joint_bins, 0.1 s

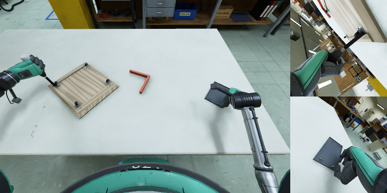R joints -9 18 10 115 -5 -70 39, 424 -395 26, 6 -5 -100, 78 -63 8, 2, tips 18 35 106, 18 59 108, 6 43 74, -10 40 66, -22 39 59. L joints 11 58 -9 67 -25 36 -13, 589 528 151, 96 27 -10, -26 96 12, 0, tips 35 -64 102, 20 -38 67, 5 -36 67, -9 -33 62, -22 -31 60. Torso joints 281. Base. Head 0 52. Camera 110 -1 563, 55 0 -84, 0 -100 0

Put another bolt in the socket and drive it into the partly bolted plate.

128 128 128 128 128 128 128 4 128 128 128 128 128 128 128 128 128 128 128 128 128 128 128 128 128 128 128 128 128 128 0 128 128 128 128 128 128 128 128 128 128 128 128 128 128 128 128 128 128 128 128 128
